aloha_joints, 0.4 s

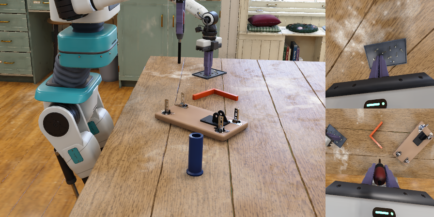R joints 103 2 -82 87 -77 99 92, 389 60 283, 0 0 -100, -9 -100 0, 33. L joints 88 53 -115 78 -85 64 -18, 506 387 15, 0 0 -100, 67 74 0, 2. Torso joints 353. Base. Camera 485 -1640 619, -9 93 -36, 100 10 1
[1.542, 0.924, -2.007, 1.358, -1.486, 1.118, -0.313, 0.01, 1.804, 0.042, -1.436, 1.521, -1.345, 1.723, 1.601, 0.25, 0.353, 0.000, 0.000, 0.000]

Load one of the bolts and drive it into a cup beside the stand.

[1.568, 0.959, -1.982, 1.402, -1.456, 1.144, -0.348, 0.00, 1.787, 0.046, -1.450, 1.530, -1.361, 1.706, 1.601, 0.00, 0.353, 0.000, 0.000, 0.000]
